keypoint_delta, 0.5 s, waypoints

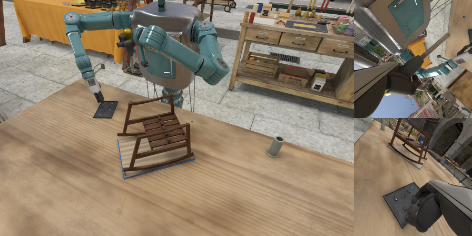R -407 648 903, 17 98 6, 35 0 -94, 1, tips 18 35 106, 18 59 108, 6 43 74. L -251 279 812, -99 11 11, -12 -10 -99, 0, tips 35 -63 103, 19 -36 71, 6 -35 70. Base. Camera 678, 1 65 76, 100 -1 0

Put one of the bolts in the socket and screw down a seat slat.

R500512501498500504501500495t500500500i500500500m500500500 L500499500500501500500501500t499498499i502489485m500488488
